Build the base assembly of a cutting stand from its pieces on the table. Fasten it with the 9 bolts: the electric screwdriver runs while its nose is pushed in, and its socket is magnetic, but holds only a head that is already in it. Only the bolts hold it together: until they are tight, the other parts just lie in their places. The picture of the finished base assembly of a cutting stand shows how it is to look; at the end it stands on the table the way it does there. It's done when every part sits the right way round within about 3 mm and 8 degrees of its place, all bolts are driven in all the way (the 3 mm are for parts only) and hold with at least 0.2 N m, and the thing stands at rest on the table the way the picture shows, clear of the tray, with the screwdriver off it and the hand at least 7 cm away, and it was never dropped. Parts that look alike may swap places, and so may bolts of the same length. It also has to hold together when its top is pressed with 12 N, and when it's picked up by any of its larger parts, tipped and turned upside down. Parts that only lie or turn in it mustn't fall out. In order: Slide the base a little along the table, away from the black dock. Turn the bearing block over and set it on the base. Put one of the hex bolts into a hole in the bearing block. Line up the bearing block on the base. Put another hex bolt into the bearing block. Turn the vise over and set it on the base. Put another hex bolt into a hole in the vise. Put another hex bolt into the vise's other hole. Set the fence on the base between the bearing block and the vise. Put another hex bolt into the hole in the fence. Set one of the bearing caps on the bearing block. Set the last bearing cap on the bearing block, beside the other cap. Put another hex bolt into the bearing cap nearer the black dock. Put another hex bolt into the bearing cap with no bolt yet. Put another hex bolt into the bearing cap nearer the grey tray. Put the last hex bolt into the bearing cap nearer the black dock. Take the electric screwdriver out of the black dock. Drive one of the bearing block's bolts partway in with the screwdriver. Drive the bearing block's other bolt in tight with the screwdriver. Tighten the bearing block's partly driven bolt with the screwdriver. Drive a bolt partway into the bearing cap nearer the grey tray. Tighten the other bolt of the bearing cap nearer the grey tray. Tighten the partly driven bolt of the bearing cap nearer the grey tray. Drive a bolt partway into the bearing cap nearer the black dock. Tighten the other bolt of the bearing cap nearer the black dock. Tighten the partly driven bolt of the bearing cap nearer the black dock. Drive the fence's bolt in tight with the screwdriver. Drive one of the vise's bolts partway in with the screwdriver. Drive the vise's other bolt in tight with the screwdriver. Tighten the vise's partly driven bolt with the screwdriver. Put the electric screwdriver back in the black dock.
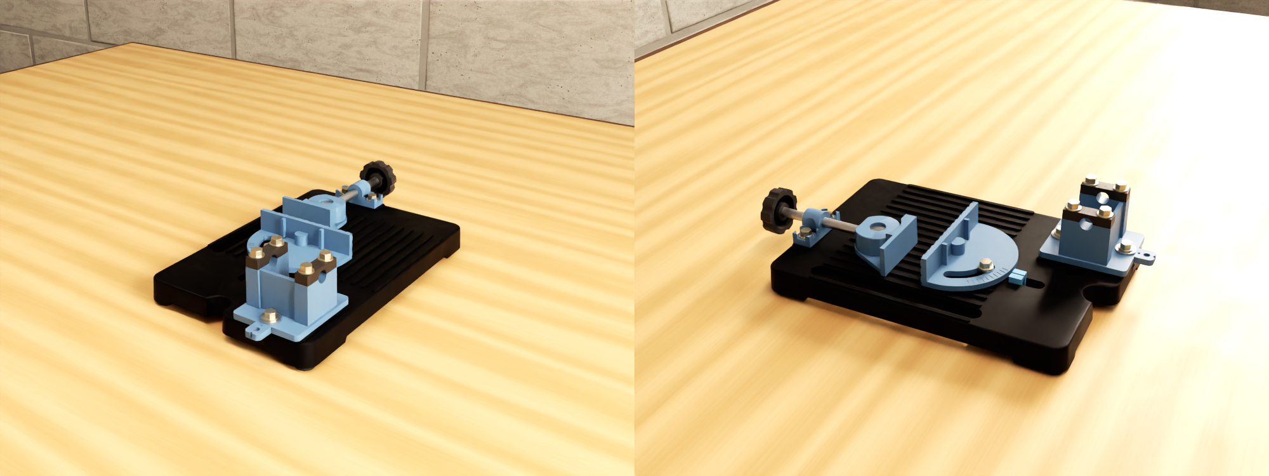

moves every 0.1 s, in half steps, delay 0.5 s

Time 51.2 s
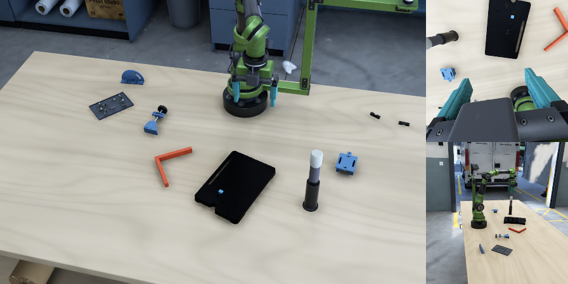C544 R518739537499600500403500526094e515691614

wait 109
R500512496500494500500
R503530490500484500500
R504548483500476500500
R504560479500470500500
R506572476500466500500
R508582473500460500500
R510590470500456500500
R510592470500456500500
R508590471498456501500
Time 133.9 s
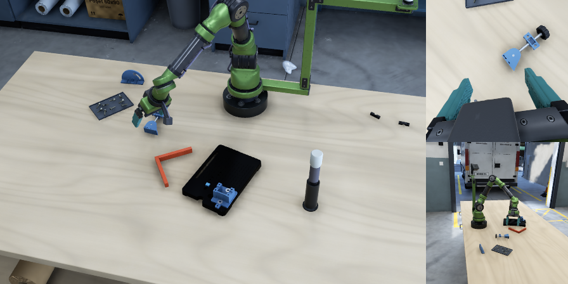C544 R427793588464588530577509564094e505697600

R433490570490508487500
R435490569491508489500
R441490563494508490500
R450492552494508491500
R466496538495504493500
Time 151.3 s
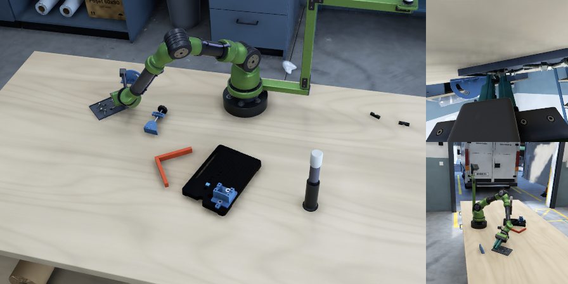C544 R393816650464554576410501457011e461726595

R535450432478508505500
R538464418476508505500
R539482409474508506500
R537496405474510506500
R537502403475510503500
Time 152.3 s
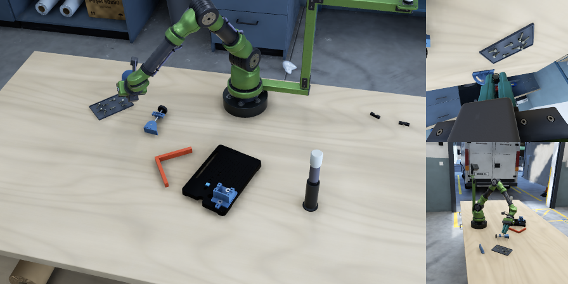C544 R407795620465572559407480469011e483703603

R547502408475512502500
R550502411475512502500
R555502413475512502500
R559502416474512500500
R564502418474512500500
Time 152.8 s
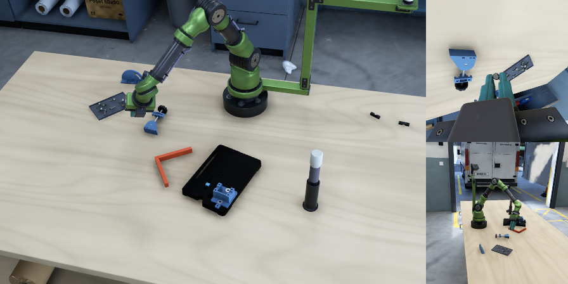C544 R418796593467583544406471484011e489701601

R568500423474514500500
R572502428473514498500
R576502431473512498500
R579500434475512497500
R582500437475512497500
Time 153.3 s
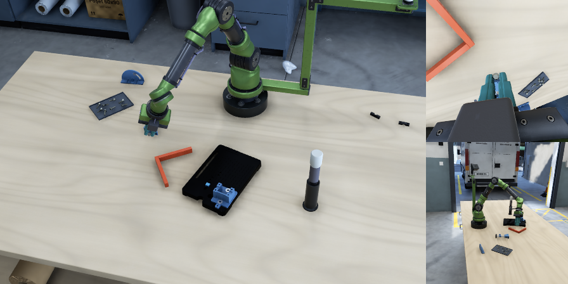C544 R435797567470592524405468504011e495699600

R586500440475514497500
R586500441477514496500
R586500441476512494500
R587500443476512494500
R587500443476514494500
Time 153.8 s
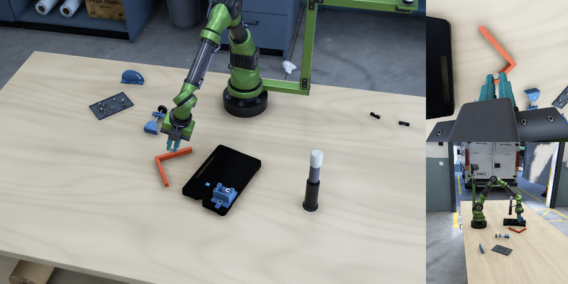C544 R456797548473596505407473524011e502697601

R585502442476512494500
R580506446477512492500
R567514453479512491500
R552526464480510493500
R533536476483508496500
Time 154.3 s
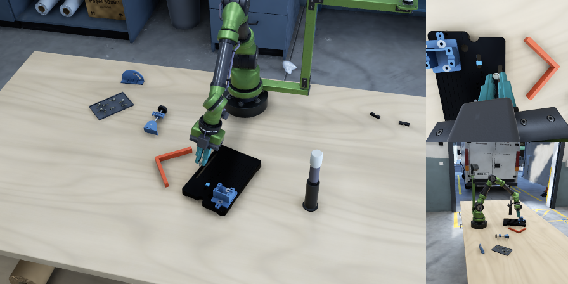C544 R480797532476596486410484541011e509696601

R516538487488506496500
R505536496
R500530500497502499500
R498522501
hold
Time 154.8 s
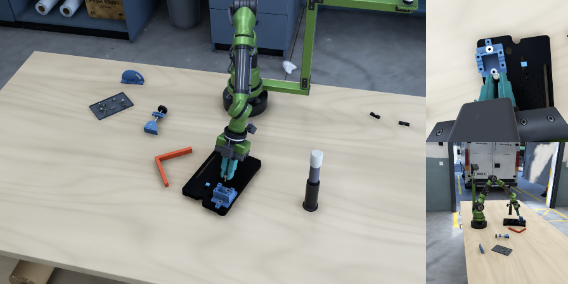C544 R497802520480593470414498551011e515698596

R500502500
hold
hold
hold
hold
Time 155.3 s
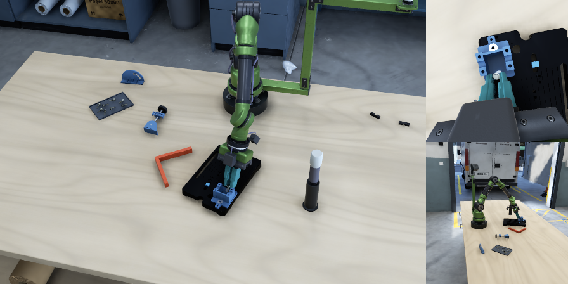C544 R497809520480593468415501553011e516701592

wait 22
R500500500499500498500
R497502503498500494500
R495502504494500491500
hold
hold
hold
hold
hold
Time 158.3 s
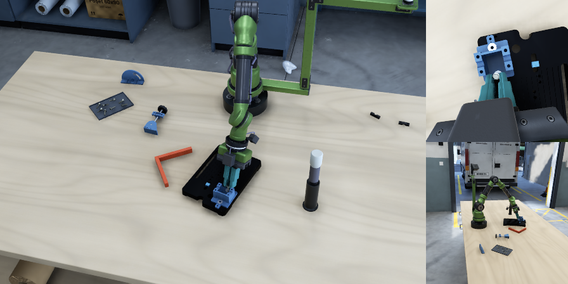C544 R497809520484593466415505553011e513700593

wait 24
R500502500
R500504500502500499500
hold
R500504500
hold
R500502500499498498500
R500502500497498499500
R500500500497502503500
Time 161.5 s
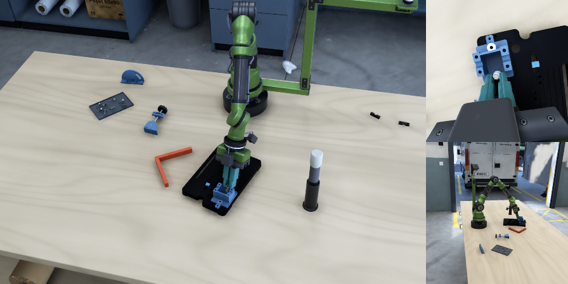C544 R497810520485593466415505553011e513700593

R498500501500502504500
R498500501505502502500
R500500500506500500500
R502498499503498497500
R502498499499498496500
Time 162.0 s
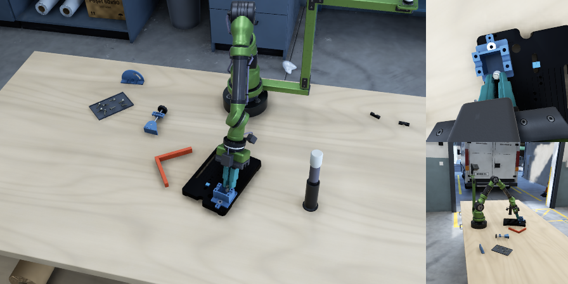C544 R497811520484592465415506553011e513701593

R502500499495498498500
R500502500
R498504501501502502500
hold
R500502500
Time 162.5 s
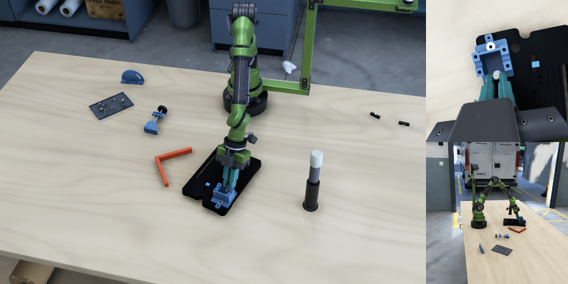C544 R497810520485593467415505553011e512701592

R497502499
R495502498498500501500
R493500499
R493500499499500503500
R493500499499502503500
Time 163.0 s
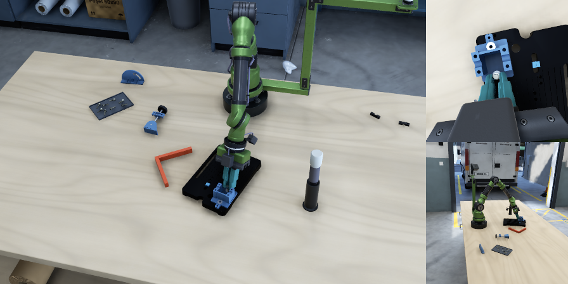C544 R497811520484593466415505553011e513701592

R495500498497502503500
R495502498
R496504500
R496506500
R497510499
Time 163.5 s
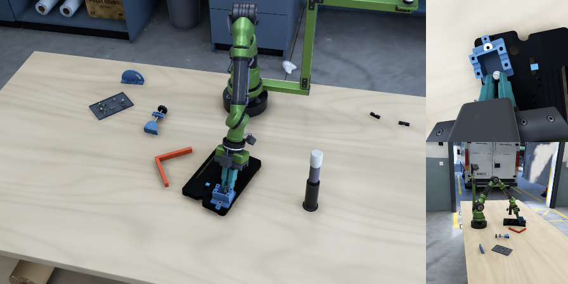C544 R495811520483592465415505553011e513701592

R500508500
R500500500
hold
hold
hold
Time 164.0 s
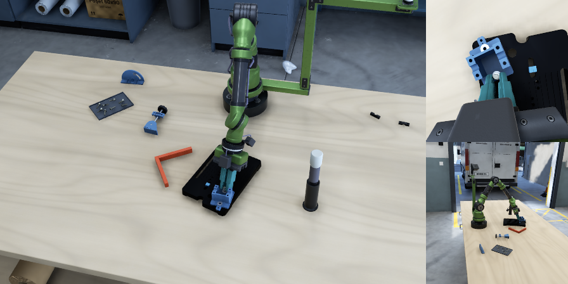C544 R494812519482592464416504553011e514702591

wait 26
R500498500
R499496498498498501500
R501498497
R501502497498500501500
R499506498
R500510500
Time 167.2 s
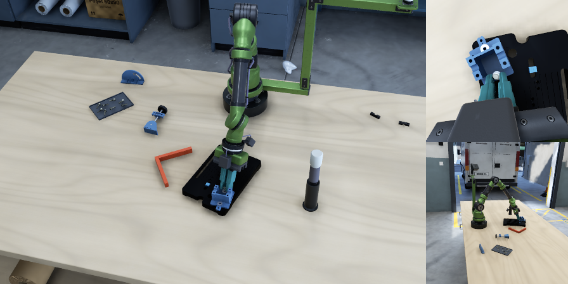C544 R494812519482592464416504553011e514702591

hold
R500500500
hold
hold
hold
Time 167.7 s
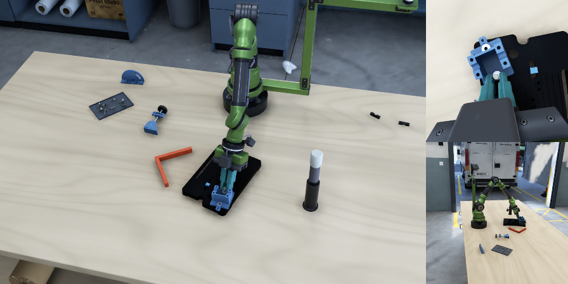C544 R495812519482591463415505553011e515701591

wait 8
R498496501
R498490501
R500488500
R500490500
R500494500
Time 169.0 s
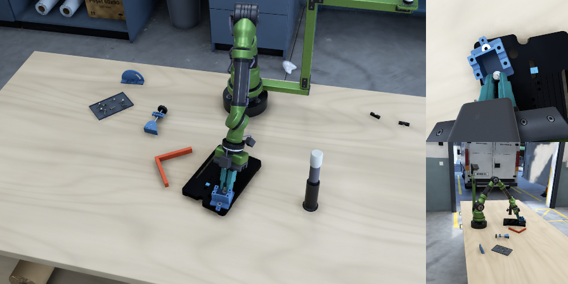C544 R495812519482591463415504553011e514702591

hold
hold
hold
hold
hold
